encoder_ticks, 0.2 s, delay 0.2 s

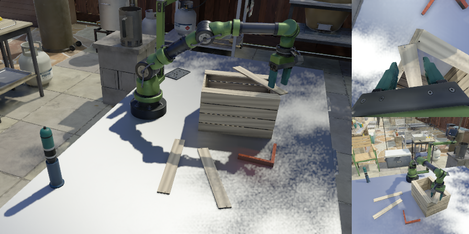R joints 4 48 26 43 -56 112 -162, 549 60 222, 0 0 -100, -66 -75 0, 59. Camera 542 -1176 745, -28 81 -51, 94 34 3
2093,2595,2347,2540,1413,3325,209,59

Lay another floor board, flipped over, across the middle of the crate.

2102,2598,2355,2575,1433,3278,240,56
